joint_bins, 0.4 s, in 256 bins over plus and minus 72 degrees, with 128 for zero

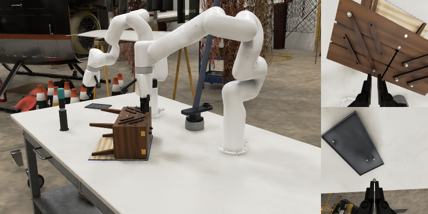R joints 12 7 -75 144 19 19 6, 252 -741 100, 12 -24 -96, 99 9 10, 2. L joints 89 -20 -45 135 -16 60 -141, 360 79 203, 1 0 -100, -25 -97 0, 12. Camera 1191 1366 635, -56 -78 -27, -81 58 -2

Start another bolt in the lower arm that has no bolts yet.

112 141 141 93 145 205 130 0 120 132 139 123 134 131 199 35
